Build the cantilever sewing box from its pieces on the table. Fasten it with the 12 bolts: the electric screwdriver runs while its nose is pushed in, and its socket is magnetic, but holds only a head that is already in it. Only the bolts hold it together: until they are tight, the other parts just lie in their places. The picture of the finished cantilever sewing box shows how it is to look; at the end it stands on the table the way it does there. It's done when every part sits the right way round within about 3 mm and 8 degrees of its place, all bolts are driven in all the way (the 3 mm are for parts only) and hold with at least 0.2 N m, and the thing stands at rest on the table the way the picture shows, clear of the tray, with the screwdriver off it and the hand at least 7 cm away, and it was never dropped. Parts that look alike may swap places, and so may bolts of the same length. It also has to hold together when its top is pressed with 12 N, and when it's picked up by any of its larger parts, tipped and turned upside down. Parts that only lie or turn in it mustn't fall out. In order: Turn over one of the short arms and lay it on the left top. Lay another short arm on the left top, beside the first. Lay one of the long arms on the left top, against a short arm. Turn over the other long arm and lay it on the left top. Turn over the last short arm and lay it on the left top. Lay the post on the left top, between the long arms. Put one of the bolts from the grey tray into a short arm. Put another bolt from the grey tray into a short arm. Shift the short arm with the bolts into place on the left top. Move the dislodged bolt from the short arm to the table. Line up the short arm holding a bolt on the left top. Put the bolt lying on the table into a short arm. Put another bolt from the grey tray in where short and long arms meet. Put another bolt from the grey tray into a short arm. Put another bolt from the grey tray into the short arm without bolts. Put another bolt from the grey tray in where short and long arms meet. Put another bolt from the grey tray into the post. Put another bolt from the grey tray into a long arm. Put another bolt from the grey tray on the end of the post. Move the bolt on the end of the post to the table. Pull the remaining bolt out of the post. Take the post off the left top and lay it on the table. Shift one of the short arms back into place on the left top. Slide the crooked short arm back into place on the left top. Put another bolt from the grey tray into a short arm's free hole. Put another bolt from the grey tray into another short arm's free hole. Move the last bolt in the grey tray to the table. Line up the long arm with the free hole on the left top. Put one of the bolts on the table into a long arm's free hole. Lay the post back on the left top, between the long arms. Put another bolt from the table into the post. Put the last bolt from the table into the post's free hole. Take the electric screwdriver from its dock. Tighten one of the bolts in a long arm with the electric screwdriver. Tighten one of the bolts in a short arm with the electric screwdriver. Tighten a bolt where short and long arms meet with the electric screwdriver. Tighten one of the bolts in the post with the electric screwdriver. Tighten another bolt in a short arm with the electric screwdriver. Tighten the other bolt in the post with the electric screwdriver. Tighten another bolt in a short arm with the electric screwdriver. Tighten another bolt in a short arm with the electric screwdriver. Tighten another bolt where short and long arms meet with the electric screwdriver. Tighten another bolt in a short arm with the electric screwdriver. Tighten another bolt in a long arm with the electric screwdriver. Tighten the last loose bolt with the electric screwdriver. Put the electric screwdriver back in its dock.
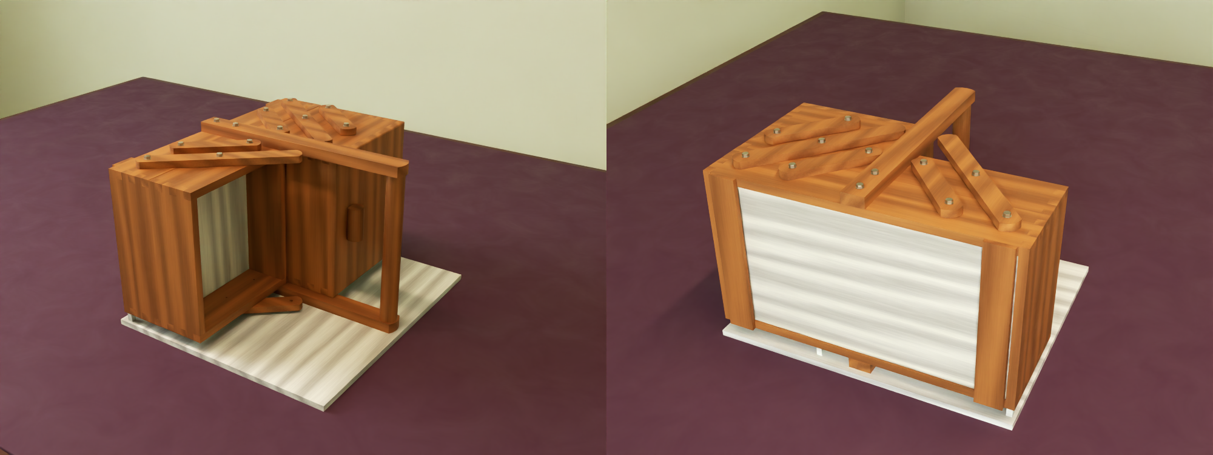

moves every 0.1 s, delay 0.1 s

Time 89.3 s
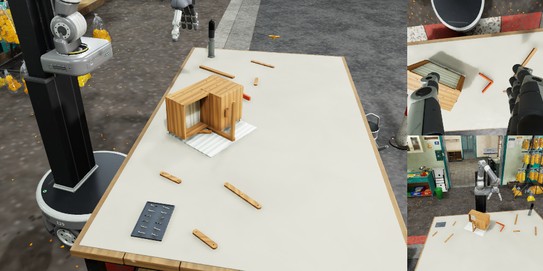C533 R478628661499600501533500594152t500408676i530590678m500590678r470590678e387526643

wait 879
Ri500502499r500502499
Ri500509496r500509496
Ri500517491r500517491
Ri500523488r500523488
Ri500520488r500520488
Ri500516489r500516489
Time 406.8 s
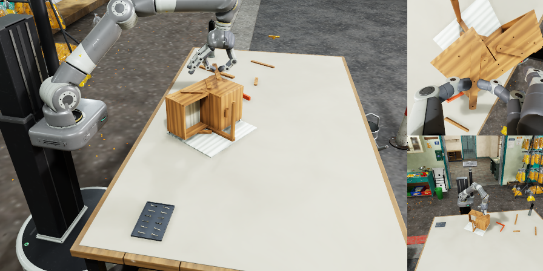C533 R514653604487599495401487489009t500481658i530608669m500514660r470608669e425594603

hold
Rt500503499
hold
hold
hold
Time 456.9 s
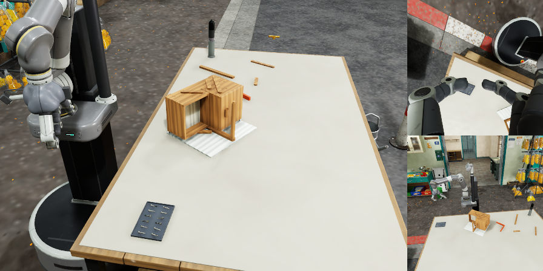C533 R399640462499600501481499598027t500474658i530624657m500524660r470624657e386569556

R498500500 B439501493
B436501493
B433500495
R502500501 B431500495
R501500501 B430501492
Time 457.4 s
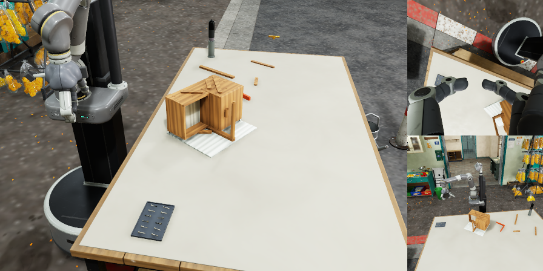C533 R402640496499600501483499599027t500474658i530624657m500524660r470624657e391569590

R497500499 B429501492
R498499500 B429500494
R502499501 B430500494
R501500500 B431501492
B433501493
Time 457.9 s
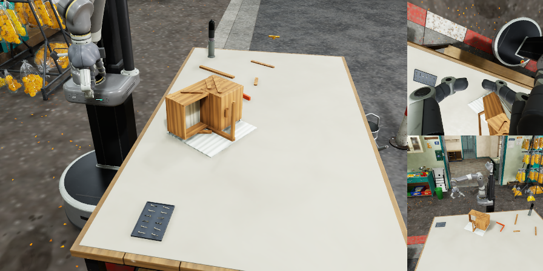C533 R406640534499600501486499599027t500474658i530624657m500524660r470624657e397569628

B436500495
R502500501 B439500495
B442501493
R499500500 B446501494
R500500499 B450500497
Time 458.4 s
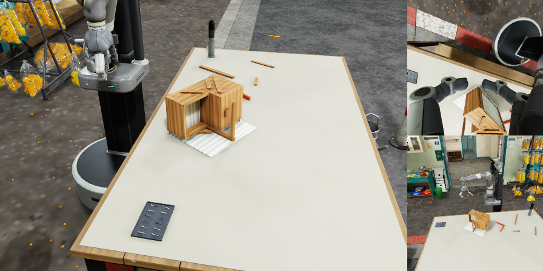C533 R409640567499600501489499599027t500474658i530624657m500524660r470624657e404569662

R503500500 B455500497
B461500496
B467500496
B472500497
B478500498
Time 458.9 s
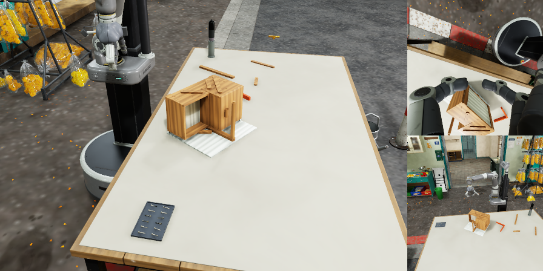C533 R414640588499600501490499600027t500474658i530624657m500524660r470624657e409569685

R501500500 B485500498
R501500500500499500500 B492500499
R501501500 B497500501
R503500501 B500500505
R507500501500499500500 B501500512
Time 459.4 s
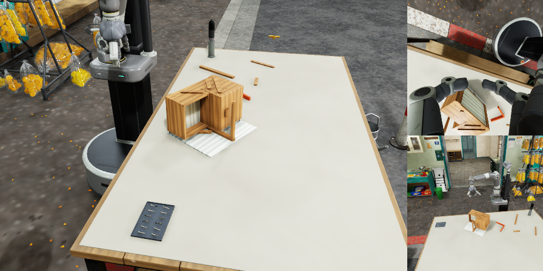C533 R416640594499600500489499599027t500474658i530624657m500524660r470624657e411569692

R511500502500498500500 B500500519
R514500504500497500500 B500500526
R514500505500497500500 B500500533
R514500505500497500500 B500500540
R513499506500497500500 B500500545
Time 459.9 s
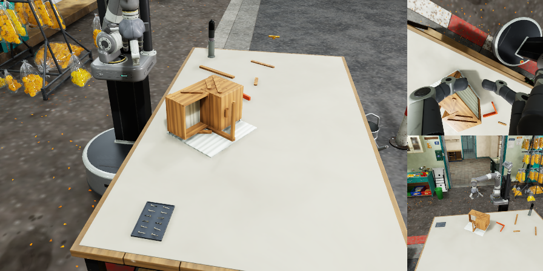C533 R435640600499600500475499597027t500474658i530624657m500524660r470624657e415569695

R512499506500497500500 B500500551
R511500505500497500500 B500500556
R511500506500498500500 B500500561
R509500507500498500500 B500500566
R508500507500498500500 B500500570
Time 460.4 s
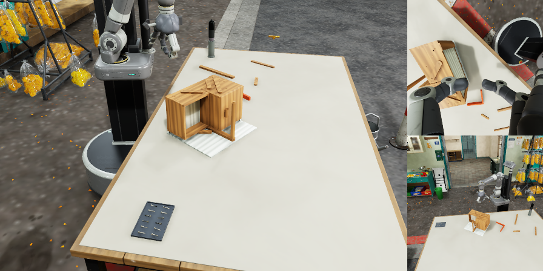C533 R468640618499600500451499587027t500474658i530624657m500524660r470624657e422569704

R507500506500498500500 B500500573
R506500505500498500500 B500500576
R504500505 B500500579
R503500505500499500500 B500500581
R502500504 B500500581
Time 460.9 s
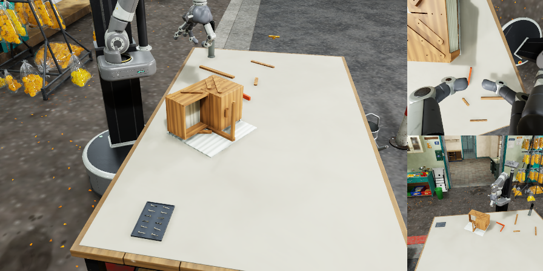C533 R500640651499600500425499566027t500474658i530624657m500524660r470624657e428569717

R502500503500499500500 B500500581
B500500582
B500500581
B500500579
R499499498 B500500578
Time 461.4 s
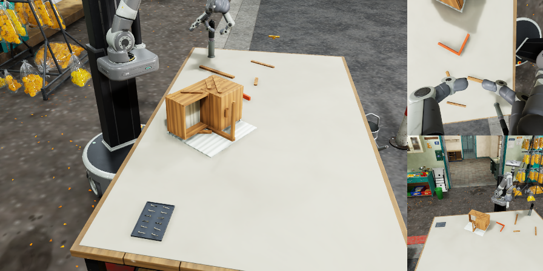C533 R519640692498600499408499539027t500474658i530624657m500524660r470624657e430569732

R499499497 B500500575
R499500495500501499500 B500500572
R499500493500502499500 B500500568
R499500493 B500500565
R499500492500501500500 B500500560
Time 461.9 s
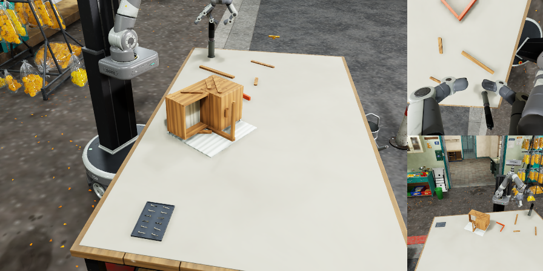C533 R524640729500600499401500513027t500474658i530624657m500524660r470624657e427569744

R500500490500502500500 B500500554
R500499488500503500500 B500500548
R501500488500503500500 B500500543
R501500488500502500500 B500500537
R502500487500502500500 B500500530
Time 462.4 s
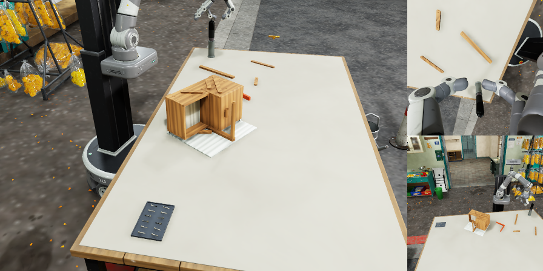C533 R522640750500600499400499498027t500474658i530624657m500524660r470624657e424569751

R502499486500503500500 B500500524
R502500485500503500500 B500500517
R502500485500503500500 B500500510
R503500485500503500500
R503500487500503500500
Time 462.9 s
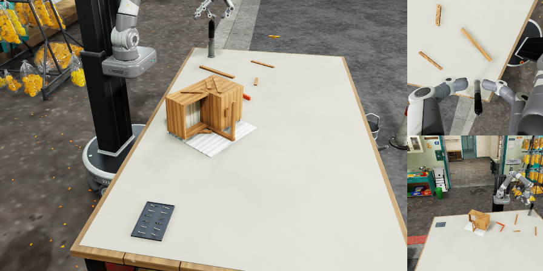C533 R522640752499600499400499496027t500474658i530624657m500524660r470624657e424569753

R502500490
R501499494500501500500
hold
R500500499
hold
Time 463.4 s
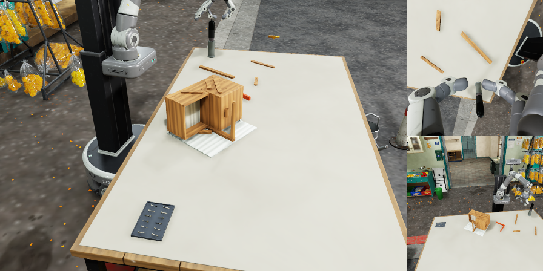C533 R523640748499600499400499499027t500474658i530624657m500524660r470624657e425569753

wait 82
R500498500
R500495500
R501493500500499500500
R502492500500496500500
R504495502500491500500
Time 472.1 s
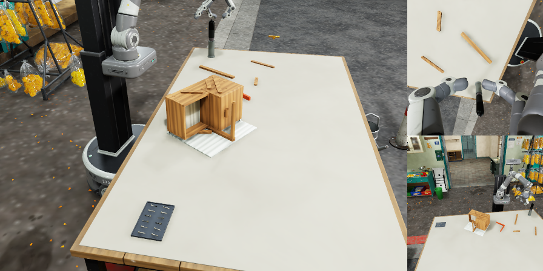C533 R523638748500600499400499498027t500474658i530624657m500524660r470624657e425569752

R506499505500486500500
R509506506500480500500
R512513506500474500500
R513517507500471500500
R513518509501469500500
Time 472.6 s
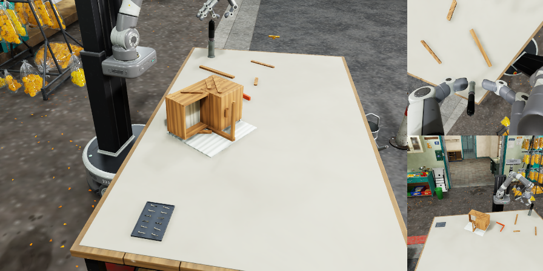C533 R527639750500600498406499466027t500474658i530624657m500524660r470624657e429570753

R513519509501469499500
R514518508501470499500
R514518508500470500500
R515519509500469500500
R514519510501469499500
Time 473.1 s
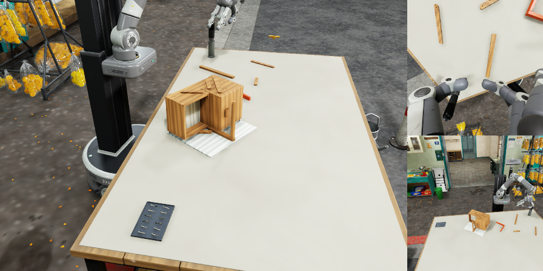C533 R536650755500600499442499419027t500474658i530624657m500524660r470624657e438574754

R514519509501469499500
R514518509501470499500
R514519509500470499500
R514518509500469500500
R514517509500469500500
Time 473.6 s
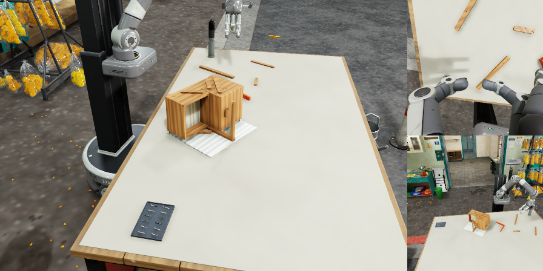C533 R544661760500600499499499400027t500474658i530624657m500524660r470624657e446579755

R514518508501470499500
R514518508501469499500
R514519508500469499500
R514519509500470500500
R513518509500470500500
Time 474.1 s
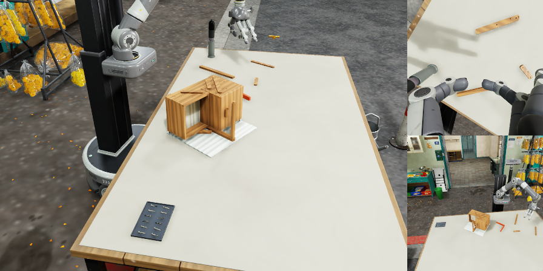C533 R553671765500600500557499418027t500474658i530624657m500524660r470624657e455585754

R513519508500469500500
R513519509499470500500e515516505
R513518509497470500500
R513518510495469500500
R514518509495470500500
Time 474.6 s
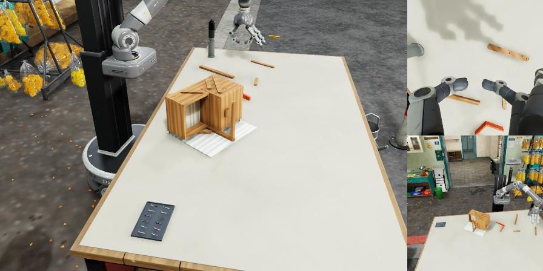C533 R560682771500600497593499465027t500474658i530624657m500524660r470624657e465594755

R514519509495470499500
R513519508494470498500
R512518508494470497500
R513518509495470497500
R513518509496470497500
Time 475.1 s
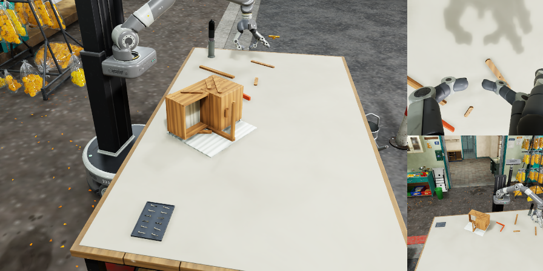C533 R568693776506599487597497524027t500474658i530624657m500524660r470624657e470602758

R513519508496470496500
R511517507496473495500
R509515506497477495500
R506511505499482496500
R504507503500489498500
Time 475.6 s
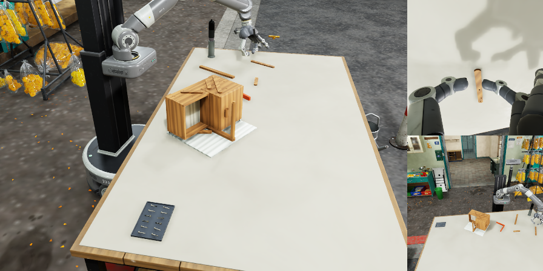C533 R574703781520597486571496571027t500474658i530624657m500524660r470624657e472604759

R502503501500495499500
R501502500500498499500
hold
hold
hold
